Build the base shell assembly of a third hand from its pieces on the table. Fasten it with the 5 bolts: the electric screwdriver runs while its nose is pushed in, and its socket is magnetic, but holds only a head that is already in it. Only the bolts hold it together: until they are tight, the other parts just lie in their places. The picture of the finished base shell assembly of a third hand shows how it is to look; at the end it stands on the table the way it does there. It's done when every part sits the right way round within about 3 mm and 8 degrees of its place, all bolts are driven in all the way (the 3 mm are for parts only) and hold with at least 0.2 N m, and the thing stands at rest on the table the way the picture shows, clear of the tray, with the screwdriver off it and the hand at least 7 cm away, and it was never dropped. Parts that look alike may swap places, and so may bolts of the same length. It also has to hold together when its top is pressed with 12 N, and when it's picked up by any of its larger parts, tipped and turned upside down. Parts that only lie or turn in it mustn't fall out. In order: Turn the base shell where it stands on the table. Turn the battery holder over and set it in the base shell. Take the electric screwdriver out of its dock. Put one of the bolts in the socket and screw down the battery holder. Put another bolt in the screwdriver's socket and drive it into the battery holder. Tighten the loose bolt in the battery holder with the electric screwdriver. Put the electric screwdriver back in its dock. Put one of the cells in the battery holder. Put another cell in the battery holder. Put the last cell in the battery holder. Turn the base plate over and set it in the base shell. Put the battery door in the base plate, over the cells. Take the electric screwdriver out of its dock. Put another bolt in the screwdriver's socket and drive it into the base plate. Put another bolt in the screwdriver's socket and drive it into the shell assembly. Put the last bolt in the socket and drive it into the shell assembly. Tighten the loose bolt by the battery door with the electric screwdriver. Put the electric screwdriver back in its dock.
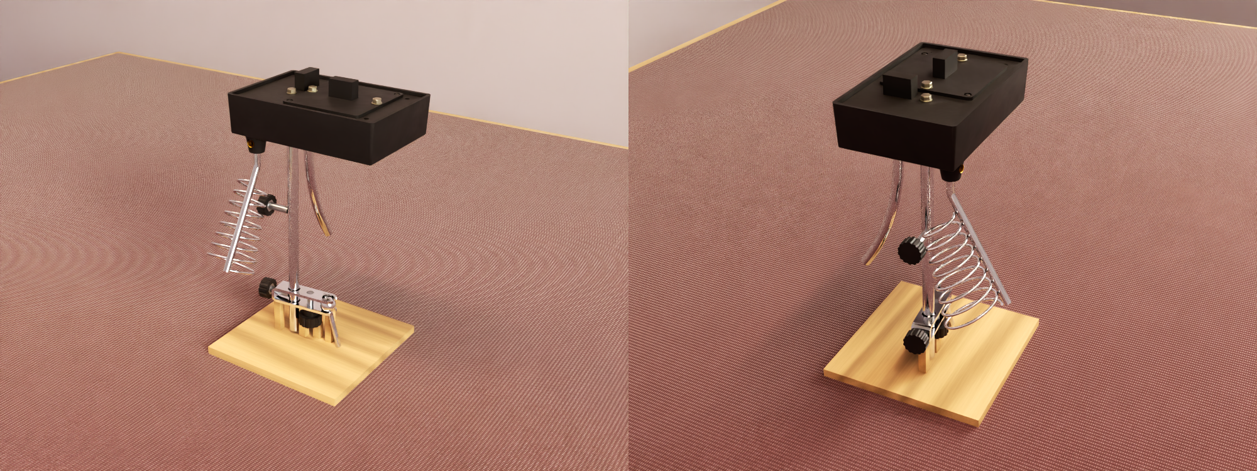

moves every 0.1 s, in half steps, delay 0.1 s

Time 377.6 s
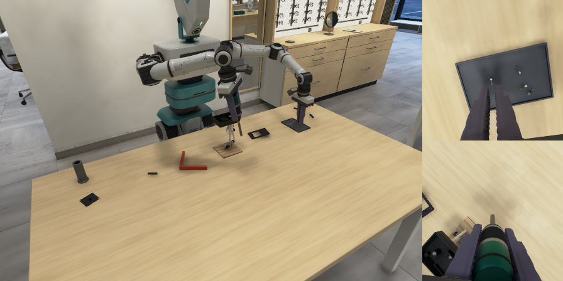C532 R525634504520597510457518412034e439586512 L624693601505600503457500590009e594606666

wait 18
L500510500
L501522498501498498500
L501526498501496498500
L500522500
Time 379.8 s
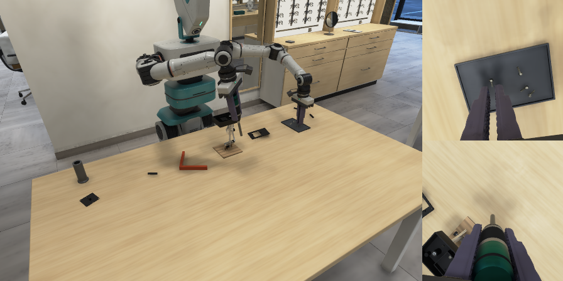C532 R525634504520597510457518412034e439586512 L624696601505600503457500590009e594607666

L501516503
L502512501
L502508501
hold
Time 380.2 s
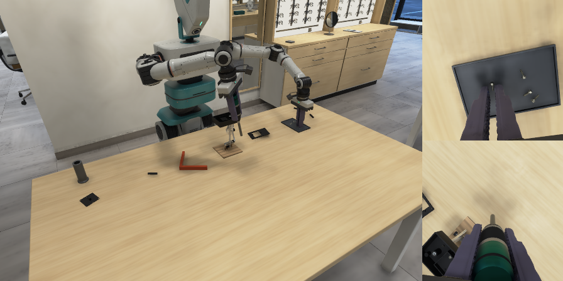C532 R525634504520597510457518412034e439586512 L624699601505600503456500590009e594608665

hold
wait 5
L500502500500498500491
hold
L500502500500500500500
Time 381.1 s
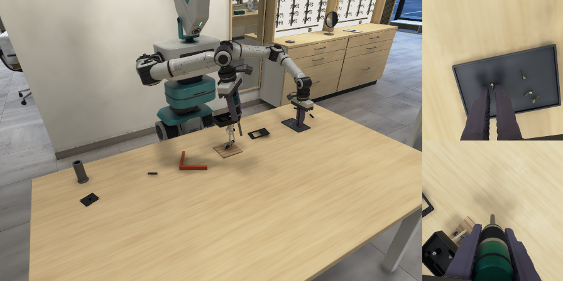C532 R525634504520597510457518412034e439586512 L624699601505600503455500589009e594608665

hold
hold
hold
hold
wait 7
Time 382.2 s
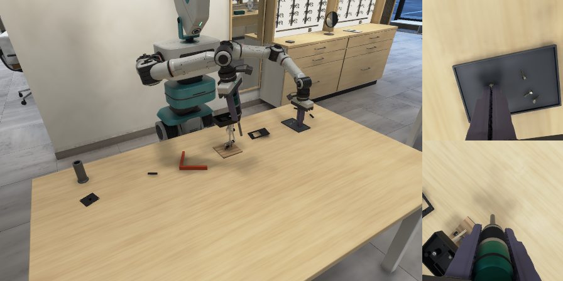C532 R525634504520597510457518412034e439586512 L624699601505600503455500589002e594608665

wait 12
L499498502
L497484501
L494470494497500503500
L477470475495500509500
L457474457492500516500
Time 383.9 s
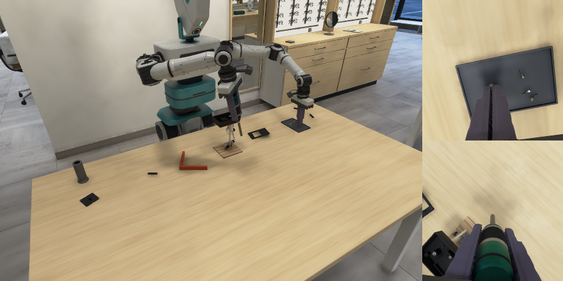C532 R525634504520597510457518412034e439586512 L623695600503600501455500589002e594607666

L440476438488500523500
L429476428485498527500
L424480424484498529500
L424482424484500530500
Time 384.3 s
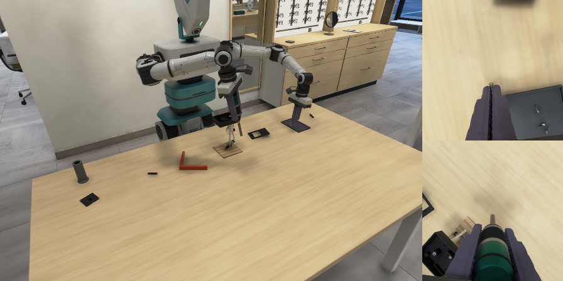C532 R525633504520597510457518412034e439586512 L607690584483598491454500589002e594608659

L424480424484500530500
L424478423484498529500e500506466
L424476423482498528500
L424476423482498528500
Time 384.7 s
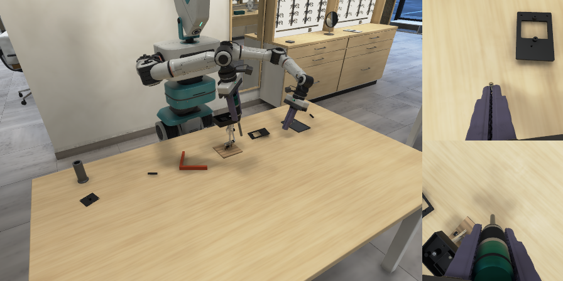C532 R525634504520597510457518412034e439586512 L592686569465592481454501589002e594610653

L424480424484498529500
L421482426484500529500
L423480426484500530500
L426478429484498529500
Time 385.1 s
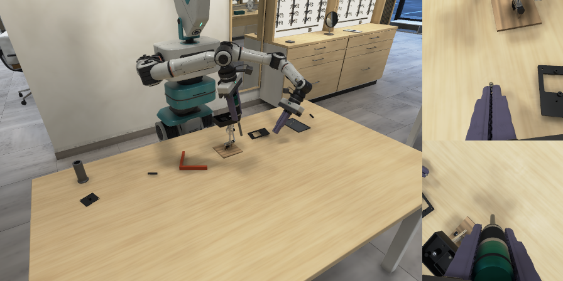C532 R525633504520597510457518412034e439586512 L575681552446579470453501588002e593615645

L427476428484498529500
L426474423484498529500
L426476423484498529500
L426474423482498528500e473530449
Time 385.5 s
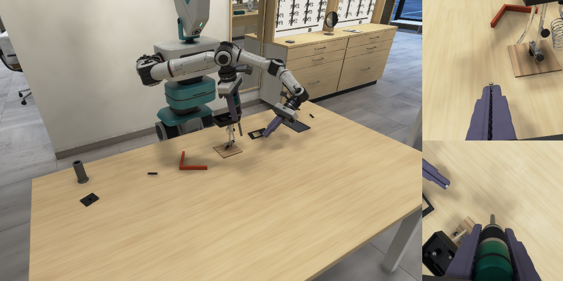C532 R525634504520597510457518412034e439586512 L556675534429558461452500588002e589624632

L425472427482500528500
L426474431484500529500
L428478430486498529500
L434478432487498525500
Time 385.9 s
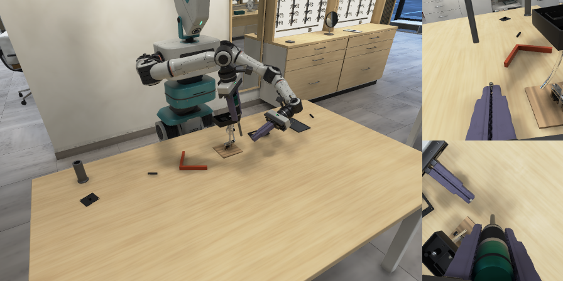C532 R525634504520597510457518412034e439586512 L540669518418536455452500588002e580631620

L449482450490498518500
L468486469492498512500
L488492486
hold
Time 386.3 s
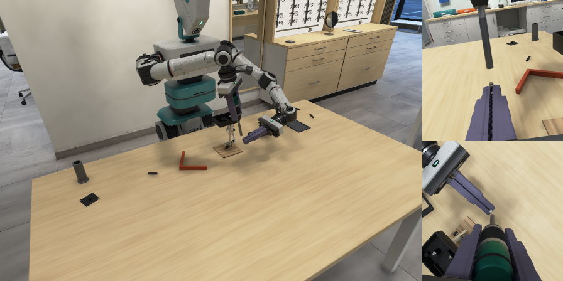C532 R525634504520597510457518412034e439586512 L532666510415525453451500587002e575634613

L500500500500500500500
L499500502
hold
hold
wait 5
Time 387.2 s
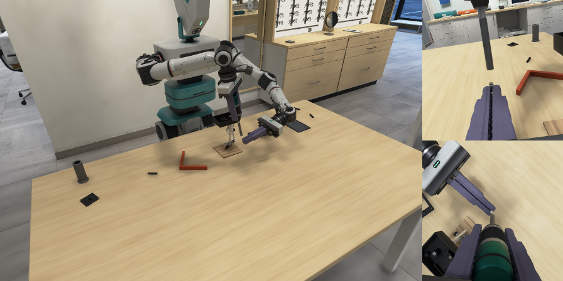C532 R525634504520597510457518412034e439586512 L532666510415525453451500587002e574634613

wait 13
R500498500
R504504499
R509510499
R508512502
R507510504
R503508503
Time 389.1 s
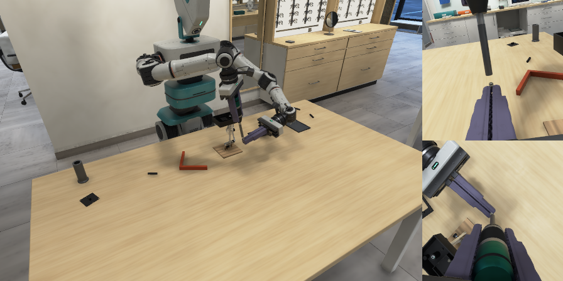C532 R527636504520597510457518412034e440587512 L532666510415525453451500587002e574634613

R502508501502500501500 L500498500
R500506500
R500504500
R502502501
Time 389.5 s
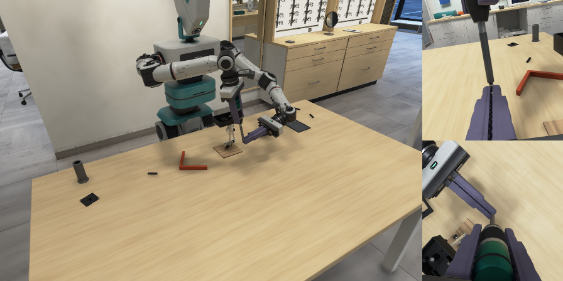C532 R528638505520597511457519412034e441588512 L532666510415525453451500587002e574634613

hold
R503500503
R505498504
R508496507496500507500
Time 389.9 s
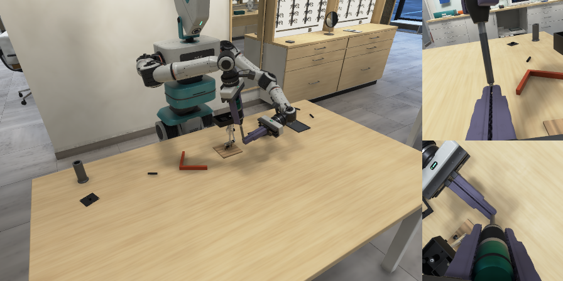C532 R528638505520597511457519412034e441588512 L532666510416525453451500587002e574634613

R514494509491500514500
R517494512490500518500
R518496510490500518500
R516496509490498518500
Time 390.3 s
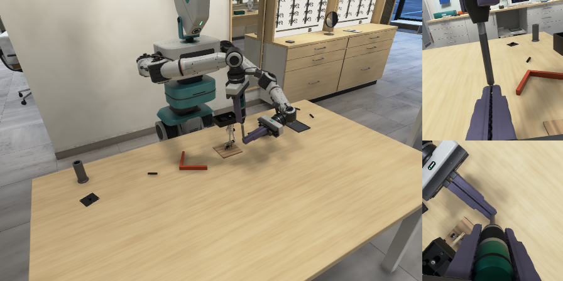C532 R531637506510599506455510411034e449585516 L532666510415525453451500587002e574634613

R515498507491502516500
R509498503495516509500
R504500501499530502500
R500500500501538498500
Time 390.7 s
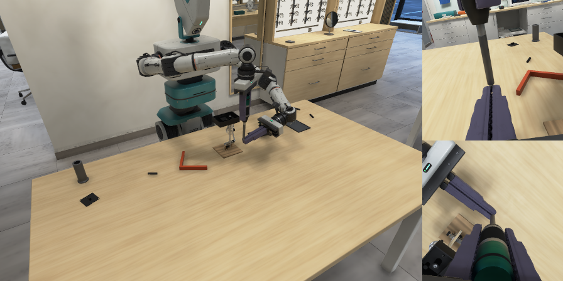C532 R533637508498600499451499413034e460582523 L533666510415525453451500587002e574634613

R500500500499538497500
R502498501498538499500
R502498501500538500500
R502500501500538500500
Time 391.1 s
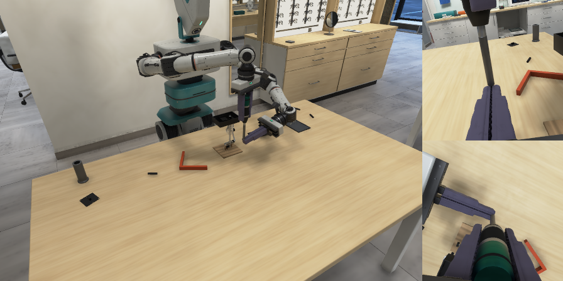C532 R533637508499600499428499431034e460582522 L532666510416525453451500587001e574634613

R500500500501538498500
R500500500501538498500
R501498498498538499500
R503498499498538499500
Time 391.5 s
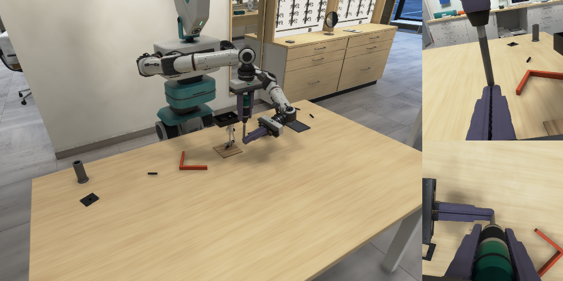C532 R532638508499600500409499458034e460582523 L532666510416525453451500587001e574634613

R503498499500538500500
R501500498501538498500
R500500500499538497500
R500500500498538499500
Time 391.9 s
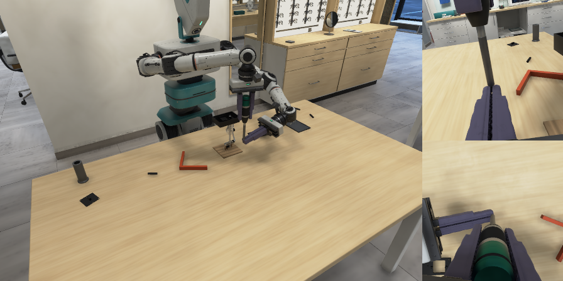C532 R532638508499600501401499483034e460582523 L533666510416525453451500587002e574634613

R500498500498538499500
R500498500498538499500
R500498500498538499500
R500498500500538500500
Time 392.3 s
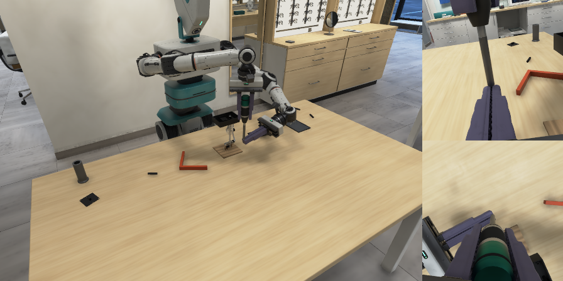C532 R532638508499600500401499513034e459581522 L532666510416525453451500587002e574634613

R502498501500534500500
R502500501498520499500
hold
R500500500501502498500
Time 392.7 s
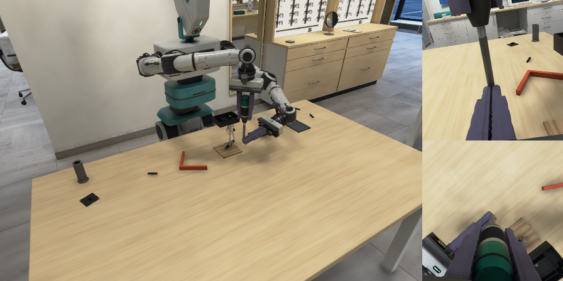C532 R532638509499600500407499536034e460581523 L532666510416525453451500587001e574634613

hold
hold
hold
hold
hold
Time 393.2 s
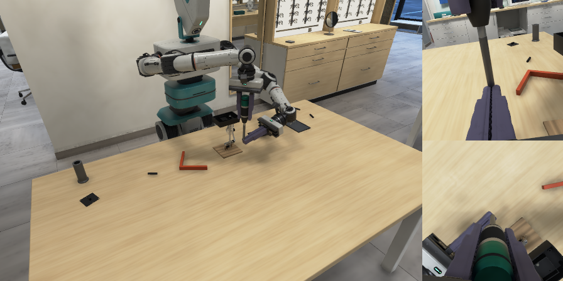C532 R531638509500600501407500536034e459581522 L532666510416525453451500587001e574634613

L500500500500500500514
R500498500 L500500500500500500506
hold
hold
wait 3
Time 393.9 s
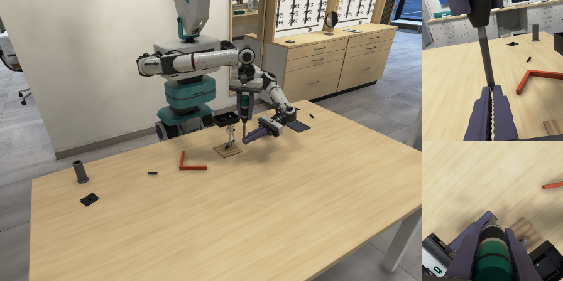C532 R531638509500600501407500536034e459581522 L532666510416525453451500587004e574634613

R500496500
R500494500
R500488500
R500484500
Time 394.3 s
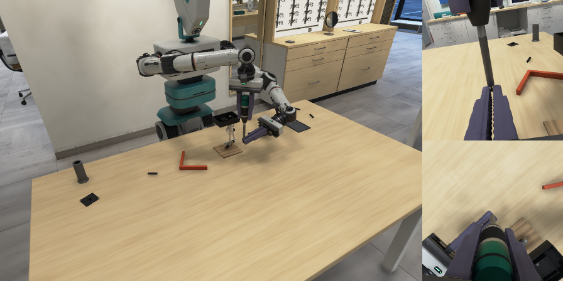C532 R531637509500600501407500536034e459581522 L532666510416525453451500587004e574634613

R500482500
R500484500
R499486502
R499488502
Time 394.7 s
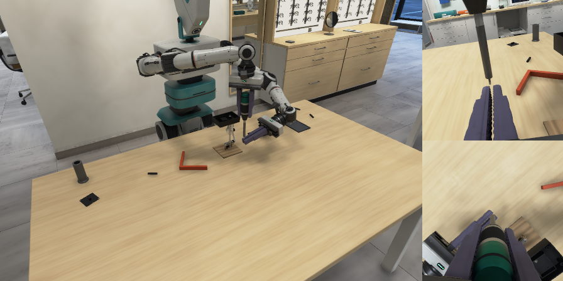C532 R532634508500600501407500536034e460579523 L532666510416525453451500587004e574634613

hold
hold
hold
hold
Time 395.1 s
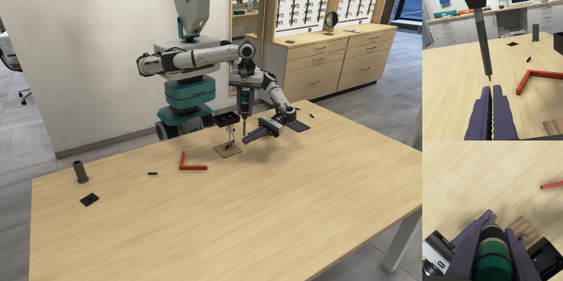C532 R531633509500600501407500536034e460579523 L532666510416525453451500587004e574634613

hold
hold
hold
hold
R500496500
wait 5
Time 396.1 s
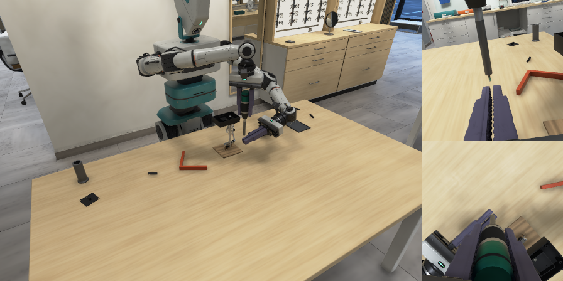C532 R532633509500600501407500536034e460579523 L532666510416525453451500587004e574634613

hold
hold
hold
hold
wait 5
